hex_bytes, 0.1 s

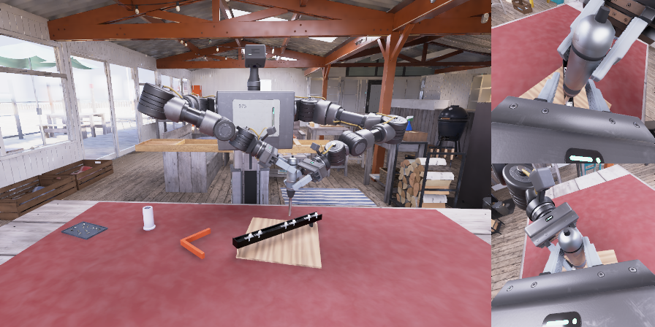R 165 246 923, 86 49 -13, -15 0 -99, 35. L 165 304 922, -82 48 -32, -36 0 93, 50. Base. Camera 527, 0 24 97, 100 0 0

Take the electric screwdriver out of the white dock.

800800800800800800C5D8008008008008008008C3800800800
